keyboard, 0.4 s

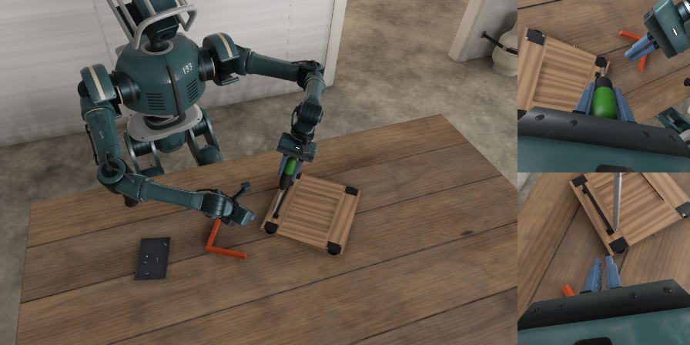R -27 986 733, 44 79 43, 77 -8 -64, 10. L 92 874 808, -26 93 -26, -95 -19 26, 32. Base. Camera 1847, 0 73 68, 100 0 0

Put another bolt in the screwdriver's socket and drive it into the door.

R> a79 f1 s33 k11 q10 j3 L> a15 f20 s34 i10 l11 x32
